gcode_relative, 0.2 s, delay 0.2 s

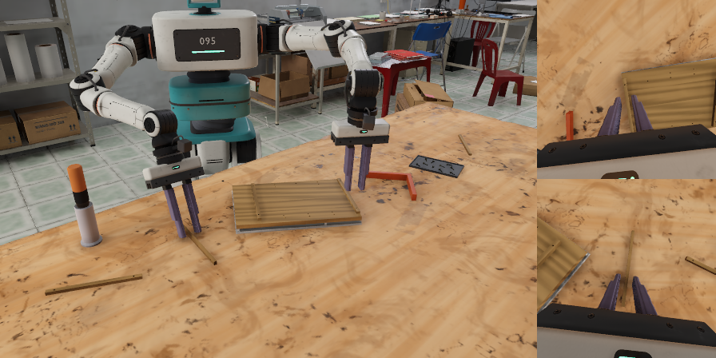R 663 -86 18, 38 17 -91, 42 -91 0, 28. L 623 332 81, 0 0 -100, -4 -100 0, 24. Base. Camera 1519 -37 580, -88 15 -45, 17 99 0

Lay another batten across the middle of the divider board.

T1 G91 G1 X-0.1 Y-0.1 Z-0.3 A0.0 B0.0 C0.0 S0.0
